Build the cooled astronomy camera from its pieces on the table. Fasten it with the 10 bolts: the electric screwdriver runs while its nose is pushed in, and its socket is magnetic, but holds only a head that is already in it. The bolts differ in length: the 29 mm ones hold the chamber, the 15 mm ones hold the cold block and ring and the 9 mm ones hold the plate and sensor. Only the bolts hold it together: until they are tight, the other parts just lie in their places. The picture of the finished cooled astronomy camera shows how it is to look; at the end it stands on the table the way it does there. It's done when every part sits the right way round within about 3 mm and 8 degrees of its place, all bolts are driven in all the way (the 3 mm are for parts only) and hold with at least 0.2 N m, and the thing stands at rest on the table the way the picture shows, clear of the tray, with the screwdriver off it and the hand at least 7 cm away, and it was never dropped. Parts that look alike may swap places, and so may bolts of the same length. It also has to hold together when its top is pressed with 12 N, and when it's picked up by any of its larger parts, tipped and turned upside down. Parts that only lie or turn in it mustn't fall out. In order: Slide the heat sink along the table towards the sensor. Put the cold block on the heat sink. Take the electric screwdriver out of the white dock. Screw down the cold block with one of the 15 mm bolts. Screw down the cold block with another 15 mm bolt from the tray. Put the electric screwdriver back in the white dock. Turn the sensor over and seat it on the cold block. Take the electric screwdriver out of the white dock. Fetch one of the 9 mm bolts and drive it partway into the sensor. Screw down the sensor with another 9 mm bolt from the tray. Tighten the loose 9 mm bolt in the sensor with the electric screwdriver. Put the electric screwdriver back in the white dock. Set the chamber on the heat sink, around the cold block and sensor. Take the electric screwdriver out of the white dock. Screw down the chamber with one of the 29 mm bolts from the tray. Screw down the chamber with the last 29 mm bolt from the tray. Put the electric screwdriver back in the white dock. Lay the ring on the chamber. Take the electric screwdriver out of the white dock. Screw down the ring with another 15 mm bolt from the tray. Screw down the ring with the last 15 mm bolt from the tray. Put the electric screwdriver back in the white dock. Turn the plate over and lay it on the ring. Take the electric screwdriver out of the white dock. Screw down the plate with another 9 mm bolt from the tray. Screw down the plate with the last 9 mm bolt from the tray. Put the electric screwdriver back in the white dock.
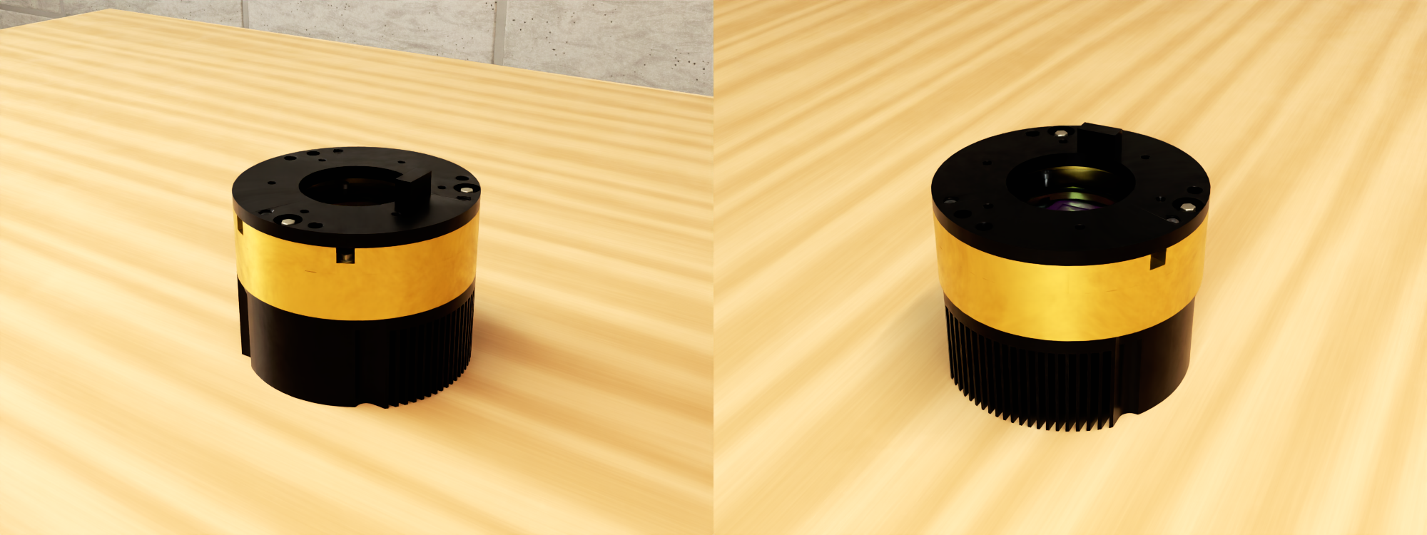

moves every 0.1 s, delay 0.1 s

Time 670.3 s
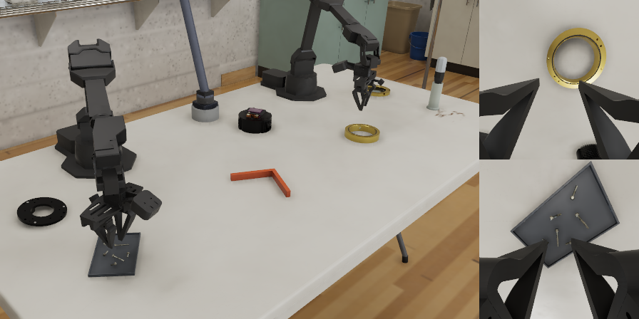C527 R437667474500600503553497585031 L606656656501600496462497408050

L504521506500477501500
L504516504500487500500
L503509503
hold
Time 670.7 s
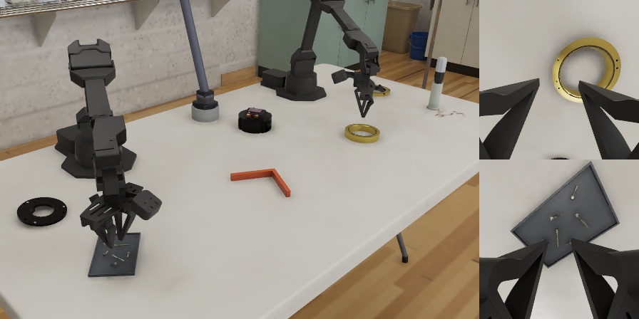C527 R437667474500600503553497585031 L607662658501600497493497400050

L502501501
hold
hold
hold
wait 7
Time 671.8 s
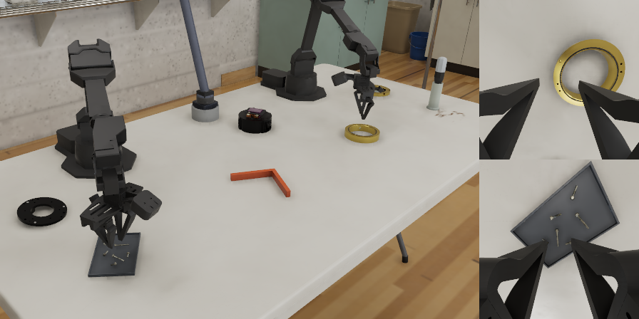C527 R437667474500600503553497585031 L607664659501600497494497400050

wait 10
L502499499499499500478
L502502500
L502506500
L501511500
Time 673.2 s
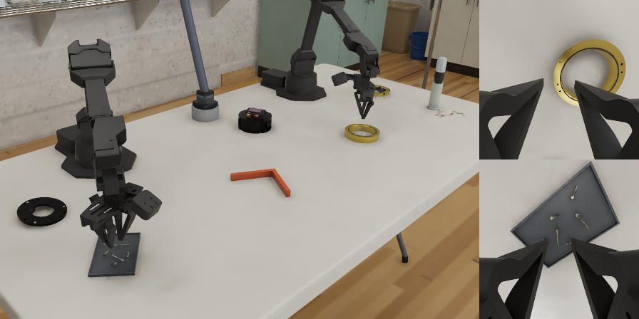C527 R437667474500600503553497585031 L607664659501600497494497400035

L500514500
L500513501
L500510501
hold
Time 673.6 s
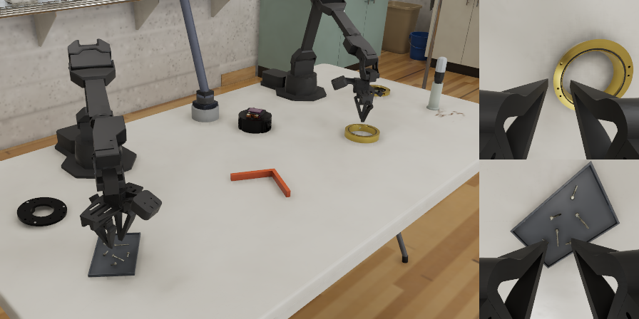C527 R437667474500600503553497585031 L607668659501600496495496400028

hold
L500500500
hold
hold
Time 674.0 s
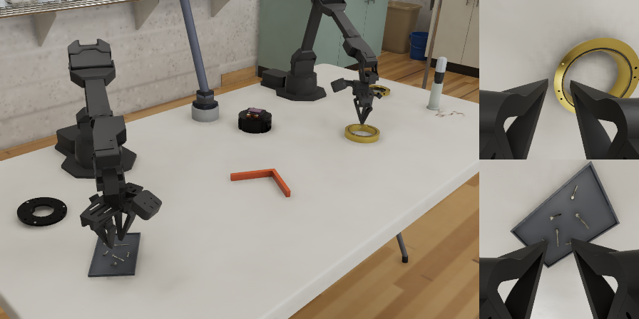C527 R437667474500600503553497585031 L607669659501600497495497400028

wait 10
L500500499
L500504499
L500507499
L500509499
L500508500
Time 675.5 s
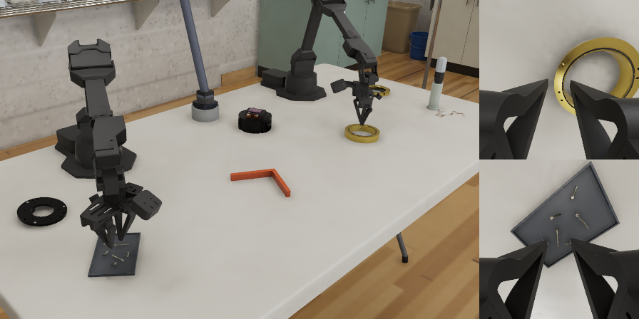C527 R437667474500600503553497585031 L607671659501600496495496400028

hold
hold
hold
hold
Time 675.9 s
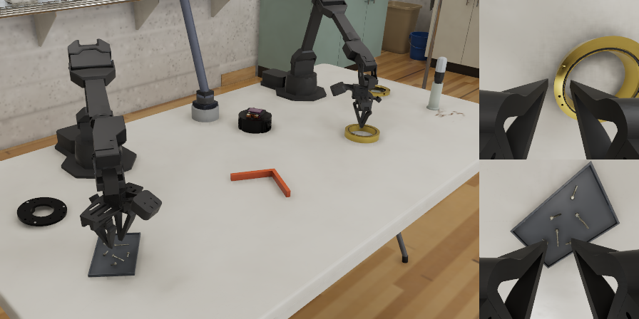C527 R437667474500600503553497585031 L607673659501600496495496400028

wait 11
L501499499499500500472
hold
hold
hold
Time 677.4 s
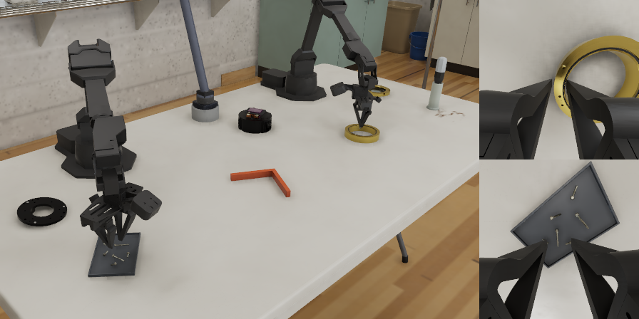C527 R437667474500600503553497585031 L607673659501600496495496400014

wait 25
L501498499500500500500
hold
hold
hold
hold
hold
hold
hold
hold
hold
hold
hold
hold
hold
hold
hold
L500493498499500500500
L500480494497502499500
L497468490495506498500
L490459484494513497500
